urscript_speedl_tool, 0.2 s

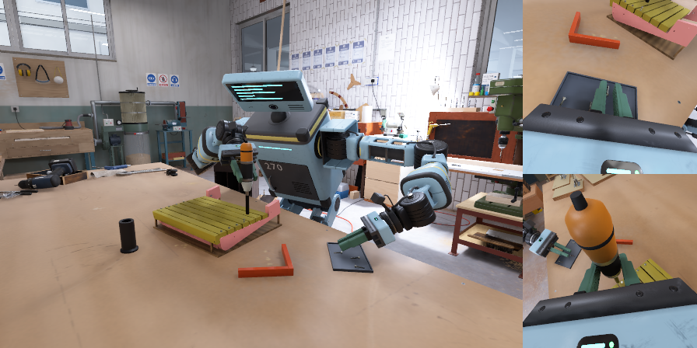R -41 193 830, 32 56 -77, -92 0 -38, 35. L 222 361 744, -86 50 7, 9 1 100, 13. Base. Camera 1153, 0 22 98, 100 0 0

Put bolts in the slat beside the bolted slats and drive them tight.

speedl(in_tool([-0.012, 0.000, 0.011, 0.00, 0.00, 0.00]), a=5) # right
rq_move(255) # right
speedl(in_tool([0.000, 0.000, 0.000, 0.00, 0.00, 0.00]), a=5) # left
rq_move(225) # left
set_base([0.000, 0.000, 0.00])
